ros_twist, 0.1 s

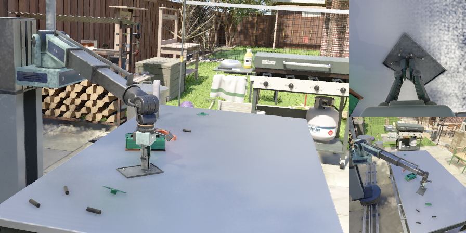R 749 -602 21, 2 0 -100, -7 -100 0, 6. Base. Camera 1145 -2028 555, -20 95 -23, 98 21 5

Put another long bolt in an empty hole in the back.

twist: {linear: {x: 0.001, y: 0.002, z: -0.010}, angular: {x: 0.00, y: 0.00, z: 0.06}}
gripper: {position: 0.005}
cmd_vel: {linear: {x: 0.000, y: 0.000}, angular: {z: 0.00}}
